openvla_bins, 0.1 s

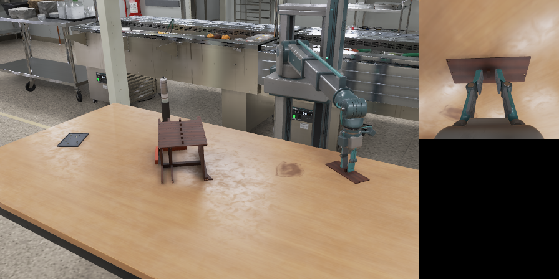R 516 98 1571, 3 91 41, 41 36 -84, 26. Base. Camera 763, -3 -92 -40

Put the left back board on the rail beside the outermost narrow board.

128 128 128 128 128 128 69 128 128 128
